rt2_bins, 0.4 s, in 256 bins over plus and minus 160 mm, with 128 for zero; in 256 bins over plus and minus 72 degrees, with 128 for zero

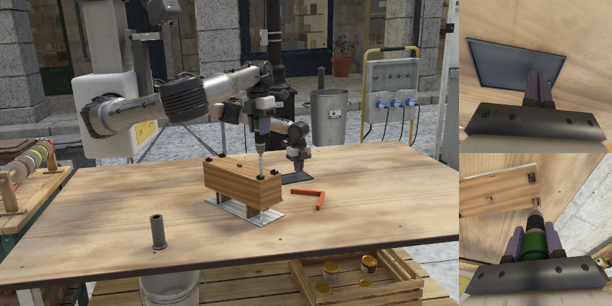R 509 -150 331, 0 0 -100, 74 -67 0, 33. L 653 275 37, 0 1 -100, 91 42 0, 2. Base. Camera 564 -1317 629, -13 94 -30, 99 11 -6

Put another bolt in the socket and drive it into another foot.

0 119 117 129 136 122 128 254 97 90 166 97 114 125 254 128 128 128
